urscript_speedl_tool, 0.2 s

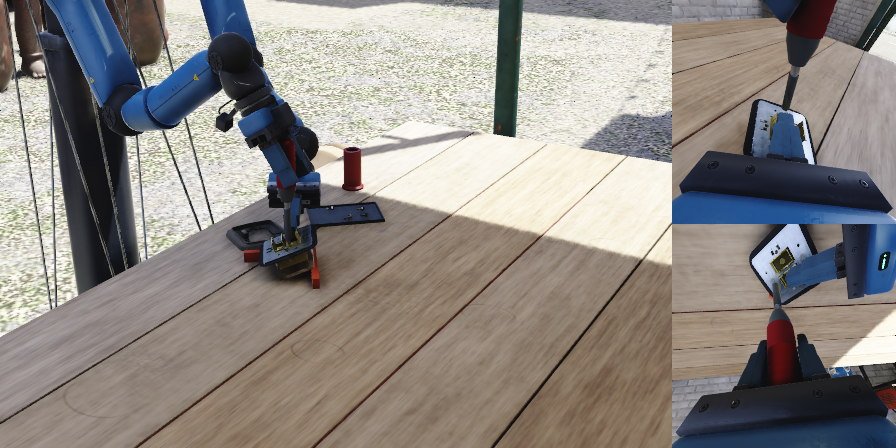R -81 544 1490, 45 87 -20, 39 1 92, 38. L -95 661 1533, -5 39 -92, -100 0 6, 0. Base. Camera 740, -1 39 92, 100 2 0

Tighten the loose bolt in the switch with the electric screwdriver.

speedl(in_tool([0.000, 0.000, 0.000, 0.00, 0.00, 0.00]), a=5) # right
rq_move(179) # right
speedl(in_tool([0.000, 0.000, 0.000, 0.00, 0.00, 0.00]), a=5) # left
rq_move(255) # left
set_base([0.000, 0.000, 0.00])
